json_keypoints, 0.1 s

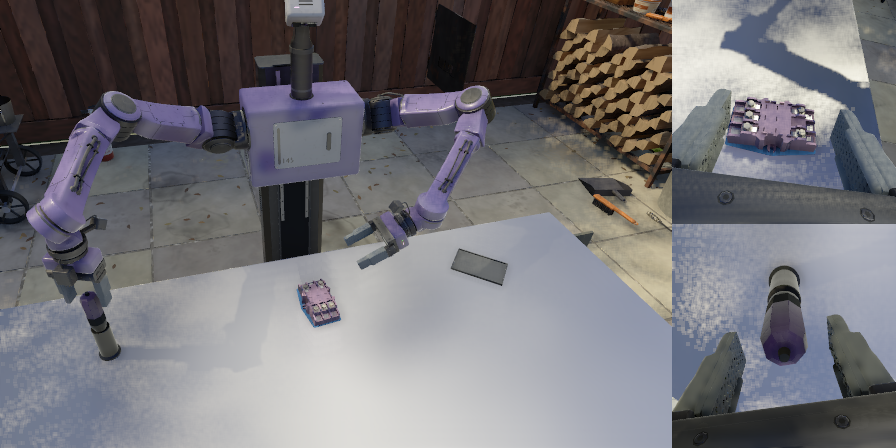R 513 -572 188, 0 0 -100, 37 93 0, 66. L 491 31 164, 4 -91 -41, -100 -5 0, 80. Base. Camera 1320 -309 958, -74 25 -62, 29 96 4
{"right": {"points": [512.9, -571.6, 308.1, 497.3, -611.9, 188.1, 529.5, -532.1, 188.0]}, "left": {"points": [486.1, 140.1, 213.3, 441.3, 28.3, 164.3, 541.1, 33.1, 164.2]}, "base": [0.0, 0.0, 0.000]}

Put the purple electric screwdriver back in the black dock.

{"right": {"points": [512.9, -570.9, 345.8, 497.0, -611.0, 225.9, 529.3, -531.3, 225.8]}, "left": {"points": [486.0, 140.0, 213.4, 441.3, 28.2, 164.4, 541.2, 33.1, 164.1]}}
